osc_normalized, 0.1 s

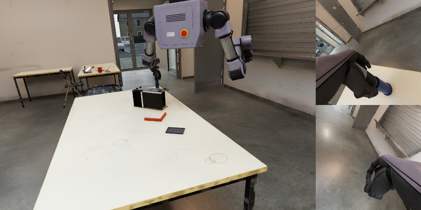R 481 -330 310, 1 0 -100, 100 0 1, 0, tips 16 41 108, 21 51 108, 5 44 69, -11 41 61, -27 38 55. L 592 521 146, 3 1 -100, -100 1 -3, 58, tips 15 -7 124, 23 -80 125, 5 -80 126, -11 -40 64, -27 -38 58. Base. Camera -1260 -496 591, 82 46 -33, 47 -88 -7

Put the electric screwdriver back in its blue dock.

[0.000, 0.000, 0.000, 0.000, 0.000, 0.000, 1.00, 0.000, 0.000, 0.000, 0.000, 0.000, 0.000, 0.000, 0.000, 0.000, 0.000, 0.000, 0.000, 0.000, 0.000, 0.000, -0.001, 0.002, -0.001, 0.000, 0.000, 0.000, -0.41, 0.000, 0.000, 0.000, 0.000, 0.000, 0.000, 0.000, 0.000, 0.000, 0.000, 0.000, 0.000, 0.000, 0.000, 0.000, 0.000, 0.000, 0.000]
